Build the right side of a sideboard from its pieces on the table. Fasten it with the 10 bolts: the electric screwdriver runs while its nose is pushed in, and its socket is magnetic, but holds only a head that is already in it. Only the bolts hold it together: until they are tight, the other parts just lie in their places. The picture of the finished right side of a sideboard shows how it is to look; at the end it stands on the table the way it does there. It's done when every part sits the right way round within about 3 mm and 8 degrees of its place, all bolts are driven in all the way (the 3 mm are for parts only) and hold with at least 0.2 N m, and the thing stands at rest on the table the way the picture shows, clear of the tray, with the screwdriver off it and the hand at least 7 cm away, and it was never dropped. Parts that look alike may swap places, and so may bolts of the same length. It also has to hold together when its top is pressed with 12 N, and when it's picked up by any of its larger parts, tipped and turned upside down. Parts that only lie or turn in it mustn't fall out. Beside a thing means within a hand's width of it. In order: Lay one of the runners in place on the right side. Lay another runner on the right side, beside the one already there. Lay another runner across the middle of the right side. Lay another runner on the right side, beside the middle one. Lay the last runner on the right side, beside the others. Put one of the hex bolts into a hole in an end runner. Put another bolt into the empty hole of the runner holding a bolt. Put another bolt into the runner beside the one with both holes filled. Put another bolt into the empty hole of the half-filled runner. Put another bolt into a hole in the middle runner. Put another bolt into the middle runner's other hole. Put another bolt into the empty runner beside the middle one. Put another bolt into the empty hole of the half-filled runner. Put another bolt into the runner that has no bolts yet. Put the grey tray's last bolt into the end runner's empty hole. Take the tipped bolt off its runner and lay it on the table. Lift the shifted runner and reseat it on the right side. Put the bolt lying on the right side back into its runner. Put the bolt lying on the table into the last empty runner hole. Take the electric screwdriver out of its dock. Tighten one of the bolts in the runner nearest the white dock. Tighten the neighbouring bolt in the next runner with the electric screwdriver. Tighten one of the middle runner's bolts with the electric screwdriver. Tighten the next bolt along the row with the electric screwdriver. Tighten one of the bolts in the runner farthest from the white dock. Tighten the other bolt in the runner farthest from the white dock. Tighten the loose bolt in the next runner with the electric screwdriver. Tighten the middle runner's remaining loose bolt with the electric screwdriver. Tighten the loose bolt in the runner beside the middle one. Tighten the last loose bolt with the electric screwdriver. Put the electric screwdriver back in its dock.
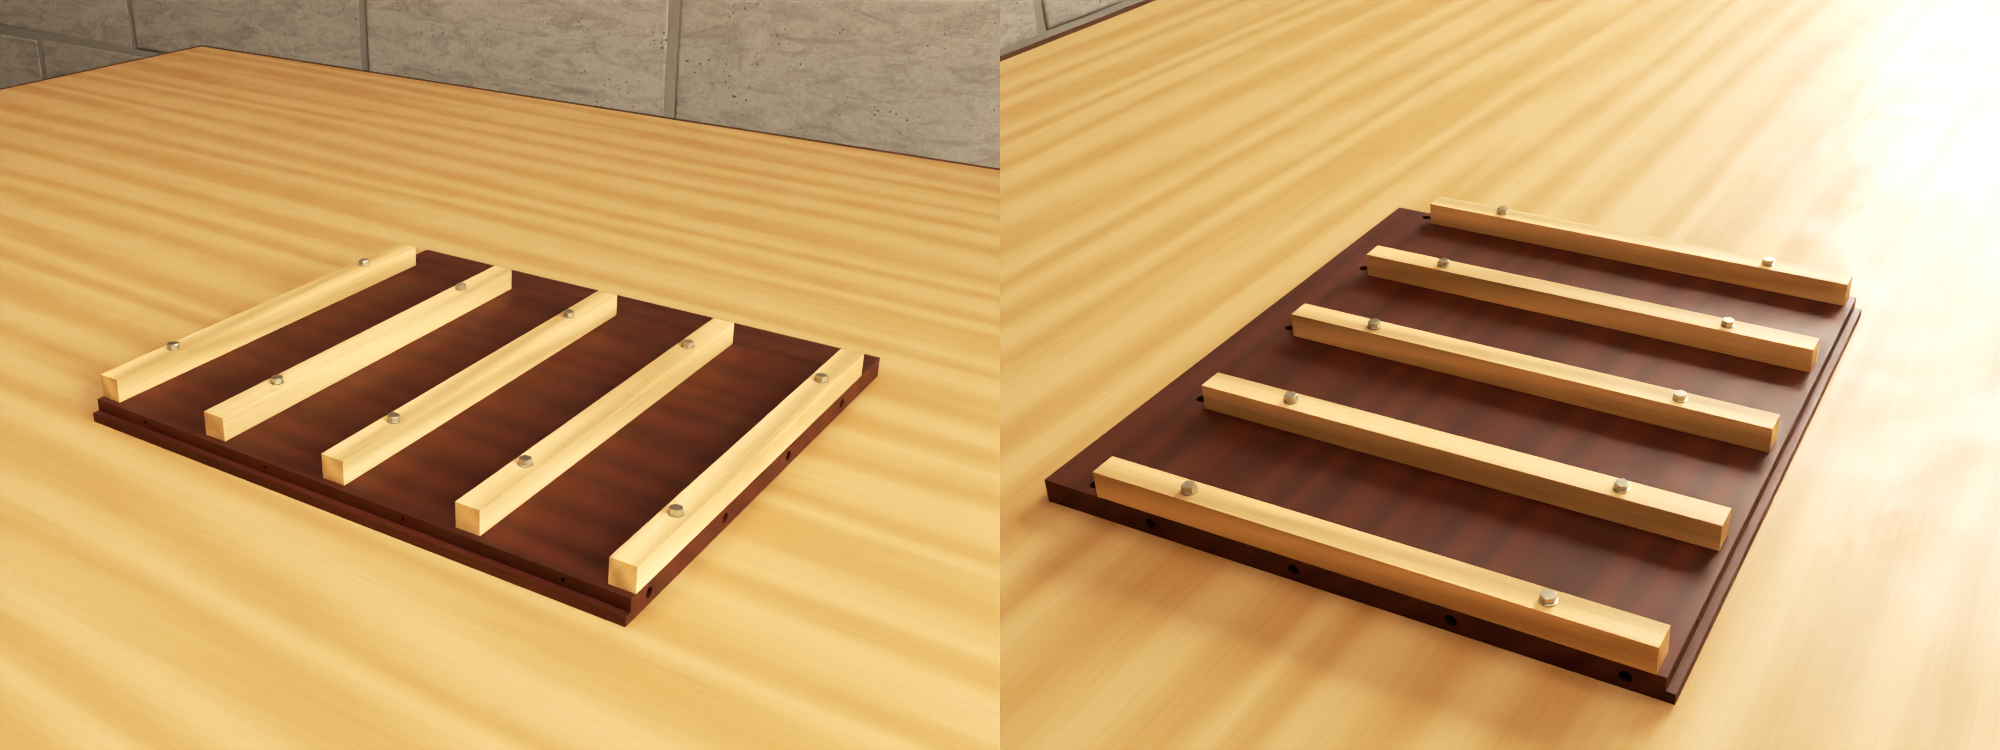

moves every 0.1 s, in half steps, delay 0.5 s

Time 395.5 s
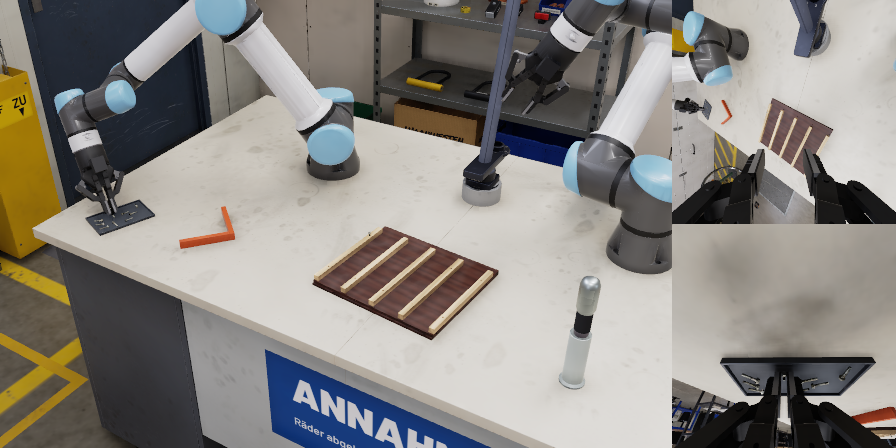C532 R351752669531585457581500559006 L590663623452587515583550474042

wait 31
R502500499
R503490498
R514476492504500502500
R531462482510498508500
R553458471514496512500
R573460462518496515500
R584466457520496518500
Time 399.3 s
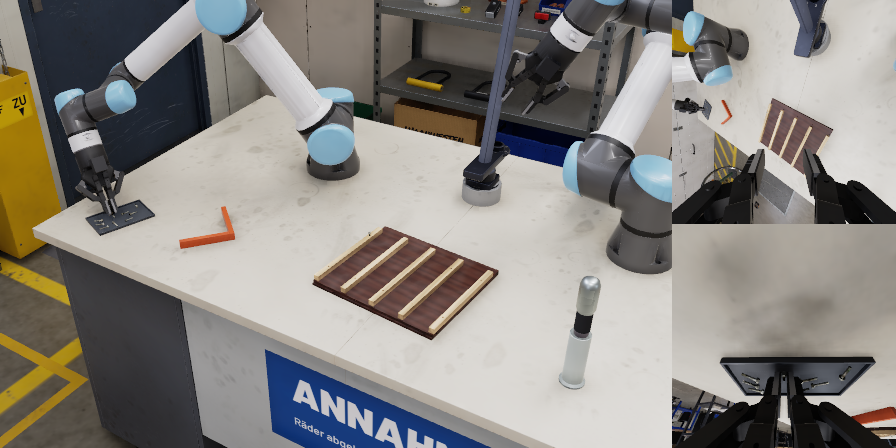C532 R352751669531585457581500559006 L590663623452587515583550474042

R589470454521494520500
R591476453520494518500
R591484450520496518500
R591490450520496518500
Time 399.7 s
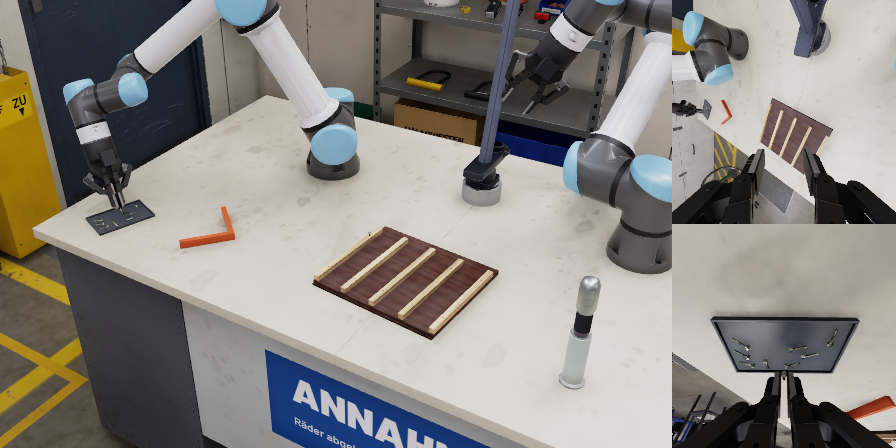C532 R363743663525591466580501560006 L590663623453587515583550474042

R595492448520494518500
R594494446520496518500
R590498449520496518500
R589500450519494517500
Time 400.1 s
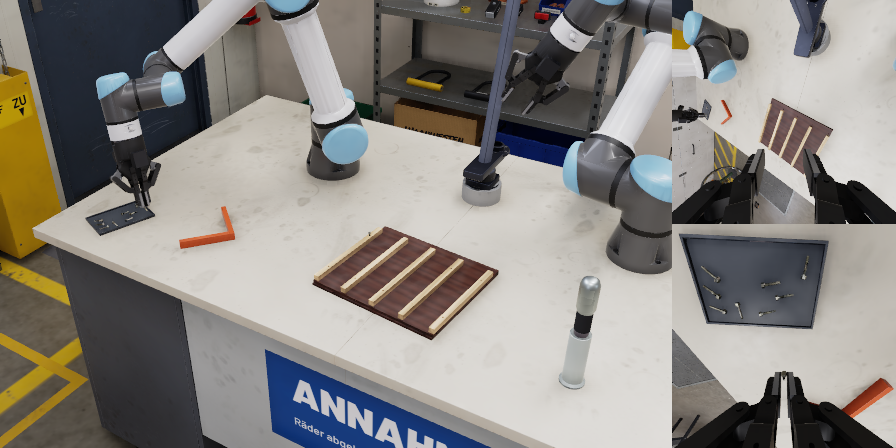C532 R382737653512597481577503564006 L590663623453587515583550474042

R589502447519494517500
R592504448519496517500
R591504450519496517500
R591504453517494518500
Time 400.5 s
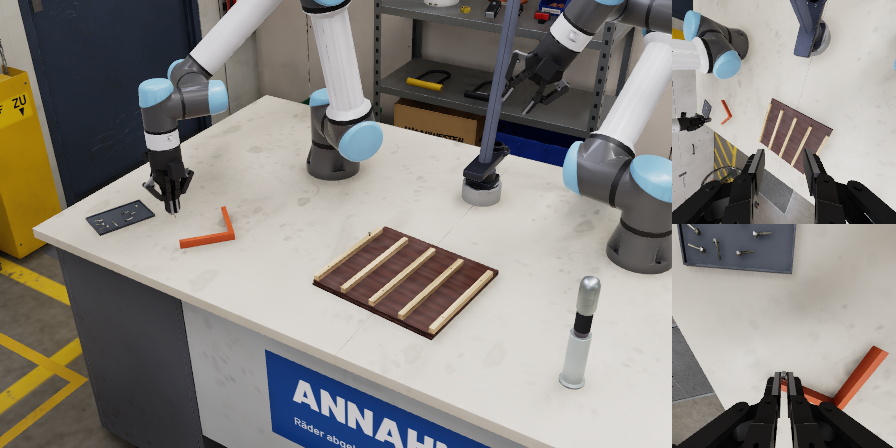C532 R403736641498600496574504567006 L590663623453587515583550474042

R590506451518494519500
R591506450520496518500
R592508448520496518500
R591508446518496519500
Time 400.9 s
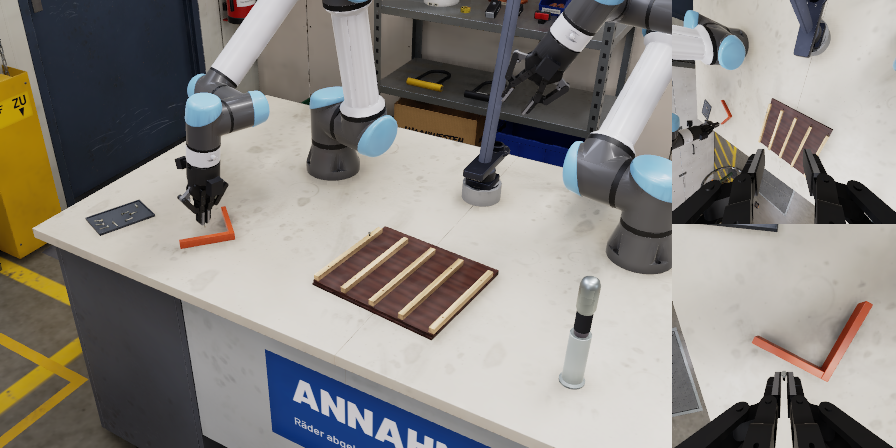C532 R423737630485598511571504570006 L590663623453587515583550474042

R589508450518496519500
R588506452520496518500
R590504451520496518500
R591502450520496518500
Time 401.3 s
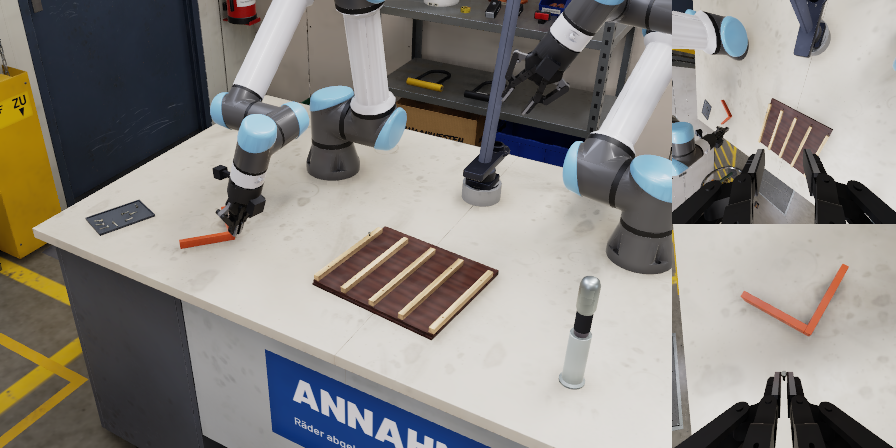C532 R443738619470592524568504573006 L590663623453587515583550474042

R590502449520494518500
R589502450521496520500
R586502453521496520500
R572506464516496516500
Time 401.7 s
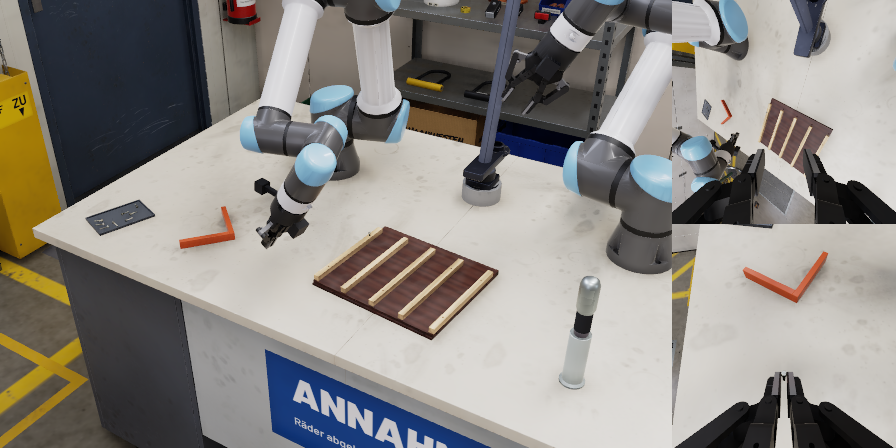C532 R462739608455582535565503576006 L590663623453587515583550474042

R552516478512498512500
R530520492506500506500
R513518499
R504512502
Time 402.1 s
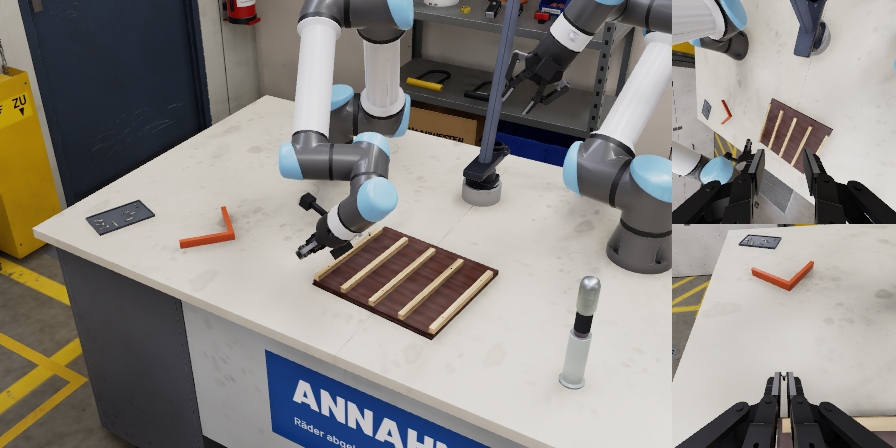C532 R482739597442568545562501579006 L590663623453587515583550474042

R501506502500500500500
hold
hold
hold
